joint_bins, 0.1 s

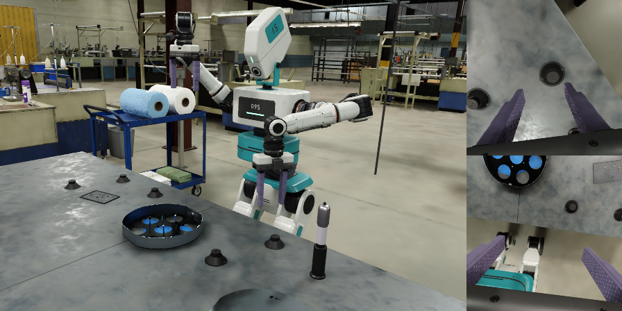R joints 142 29 -101 75 -49 115 -128, 405 -175 1262, 0 0 -100, 0 -100 0, 128. L joints 118 58 -123 100 -77 79 -83, 463 334 921, 1 1 -100, -87 50 0, 65. Torso joints 338. Base. Camera 1443 1025 1409, -72 -64 -27, -67 74 3

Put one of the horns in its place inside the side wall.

128 128 128 128 128 128 128 255 122 129 125 129 122 121 140 122 128 128 128 128
